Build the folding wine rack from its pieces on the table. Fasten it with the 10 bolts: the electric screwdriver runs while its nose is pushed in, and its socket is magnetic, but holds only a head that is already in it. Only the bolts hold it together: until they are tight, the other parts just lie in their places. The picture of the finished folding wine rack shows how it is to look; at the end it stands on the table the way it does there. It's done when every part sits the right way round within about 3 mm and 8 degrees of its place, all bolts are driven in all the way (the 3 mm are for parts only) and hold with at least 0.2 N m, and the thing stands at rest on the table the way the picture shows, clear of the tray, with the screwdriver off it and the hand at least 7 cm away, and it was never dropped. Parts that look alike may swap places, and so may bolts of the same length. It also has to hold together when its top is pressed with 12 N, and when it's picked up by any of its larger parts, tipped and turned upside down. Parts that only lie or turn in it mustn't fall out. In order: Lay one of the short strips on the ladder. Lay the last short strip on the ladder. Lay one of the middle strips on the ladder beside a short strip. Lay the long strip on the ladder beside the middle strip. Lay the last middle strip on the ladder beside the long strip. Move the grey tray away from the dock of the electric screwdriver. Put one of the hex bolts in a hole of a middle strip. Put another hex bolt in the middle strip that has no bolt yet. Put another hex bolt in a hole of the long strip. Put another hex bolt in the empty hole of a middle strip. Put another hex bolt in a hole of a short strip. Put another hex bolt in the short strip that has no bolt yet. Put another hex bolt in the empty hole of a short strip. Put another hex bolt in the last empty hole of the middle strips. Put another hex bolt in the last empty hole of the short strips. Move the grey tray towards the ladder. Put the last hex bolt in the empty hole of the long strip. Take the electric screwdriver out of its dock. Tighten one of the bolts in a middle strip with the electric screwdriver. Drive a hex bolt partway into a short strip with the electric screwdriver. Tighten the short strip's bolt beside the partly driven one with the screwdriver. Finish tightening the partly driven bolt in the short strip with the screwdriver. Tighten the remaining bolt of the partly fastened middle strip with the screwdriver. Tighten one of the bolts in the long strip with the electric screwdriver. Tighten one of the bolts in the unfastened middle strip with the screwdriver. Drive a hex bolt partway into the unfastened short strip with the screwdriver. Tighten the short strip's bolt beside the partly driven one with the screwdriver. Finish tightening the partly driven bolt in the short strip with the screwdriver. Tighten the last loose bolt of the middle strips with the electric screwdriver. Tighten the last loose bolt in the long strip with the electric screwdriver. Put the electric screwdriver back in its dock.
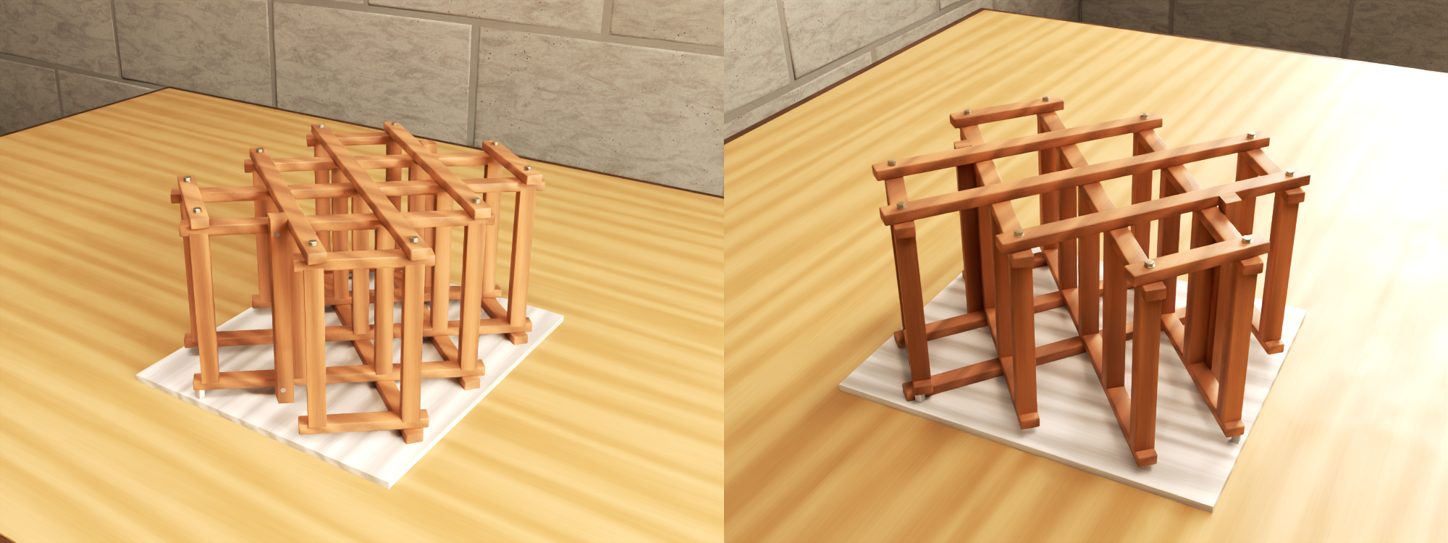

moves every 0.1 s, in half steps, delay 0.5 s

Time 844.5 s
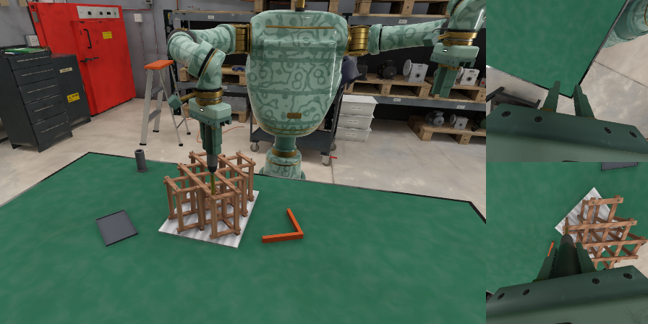C528 R480581415502600501431501572034e453522482 L639548446500600499504501600026e676510505

R500510500
hold
hold
R502510499
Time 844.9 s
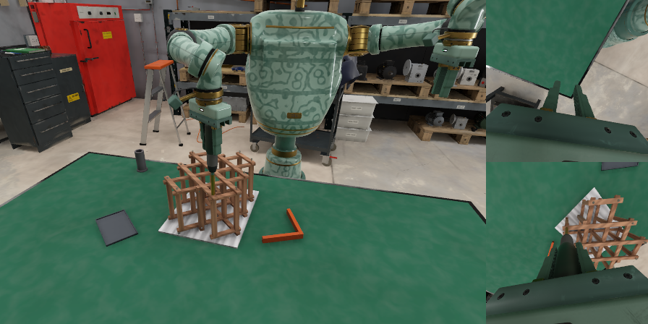C528 R480581415502600501431501572034e453522482 L639548446500600499504501600026e676510505

hold
R501510502
hold
R498508501
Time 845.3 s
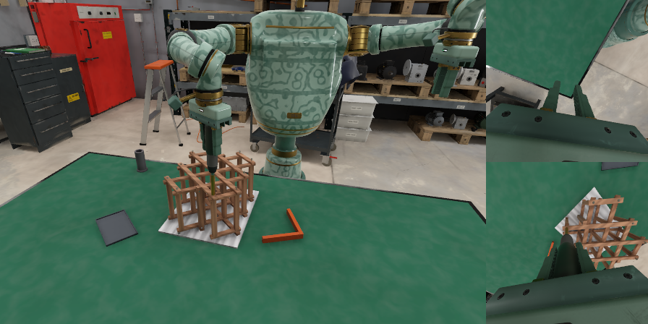C528 R480581415502600501431501572034e453522481 L639548446500600499504501600026e676510505

hold
hold
hold
hold
